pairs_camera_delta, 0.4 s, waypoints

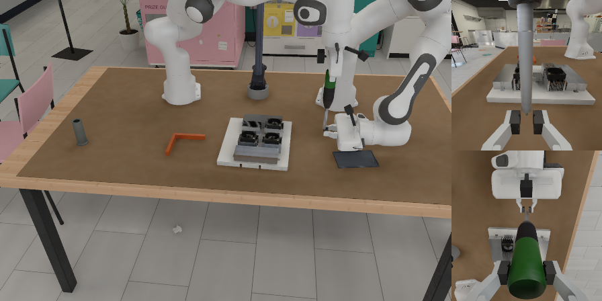R 353 -254 1373, 5 81 59, -14 59 -80, 37. L 369 -72 1505, -99 -5 13, 14 -58 80, 14. Camera 939, -3 -81 -59

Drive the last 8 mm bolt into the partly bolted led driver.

R: position x=-39 y=+6 z=-13 grip=-37 | L: position x=+31 y=+5 z=-4 rotation rx=-3.9 ry=+2.4 rz=-2.3
